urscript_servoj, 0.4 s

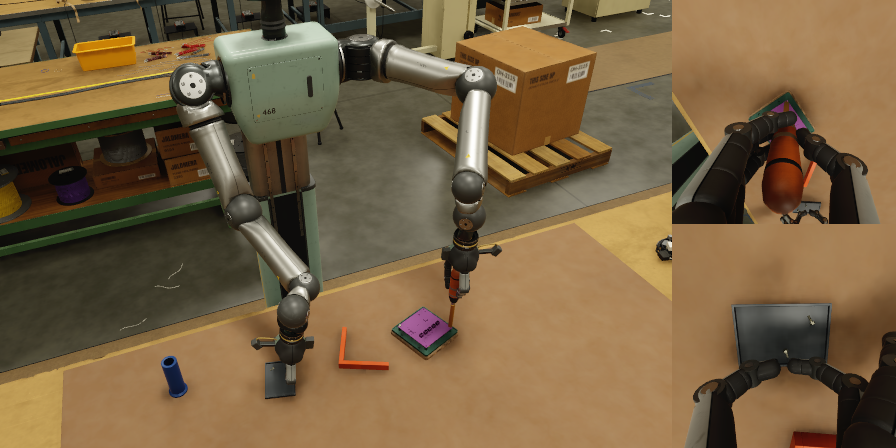R joints 26 -7 -17 53 56 -85 153, 550 -174 25, -9 -13 -99, -98 18 7, 6, tips 0 -13 128, 23 102 129, 0 11 130, -23 103 129. L joints 91 37 -122 78 -61 9 -65, 574 296 179, -4 -1 -100, 95 -31 -4, 22, tips 0 22 145, 23 4 141, 0 -18 146, -23 -11 147. Torso joints 884. Base. Camera 1501 -323 1190, -77 25 -59, 34 94 -5
servoj([0.4529, -0.1270, -0.3044, 0.9246, 0.9777, -1.4810, 2.6765]) # right
rq_move(242) # right
set_thumb([0.000, -0.013, 0.128]) # right
set_index([0.023, 0.102, 0.129]) # right
set_middle([0.000, 0.011, 0.130]) # right
set_ring([-0.023, 0.103, 0.129]) # right
servoj([1.5950, 0.6373, -2.1297, 1.3687, -1.0583, 0.1603, -1.1334]) # left
rq_move(211) # left
set_thumb([0.000, 0.022, 0.145]) # left
set_index([0.023, 0.004, 0.141]) # left
set_middle([0.000, -0.018, 0.146]) # left
set_ring([-0.023, -0.011, 0.147]) # left
set_torso([0.884])
set_base([0.000, 0.000, 0.0000])

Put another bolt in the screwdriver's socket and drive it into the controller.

servoj([0.4536, -0.1271, -0.3047, 0.9230, 0.9774, -1.4806, 2.6771]) # right
set_thumb([0.000, -0.013, 0.129]) # right
servoj([1.5900, 0.6339, -2.1301, 1.3612, -1.0550, 0.1613, -1.1357]) # left
rq_move(241) # left
set_thumb([0.000, 0.001, 0.136]) # left
set_middle([0.000, -0.003, 0.141]) # left
set_ring([-0.023, 0.005, 0.139]) # left
set_base([0.000, 0.000, -0.0003])
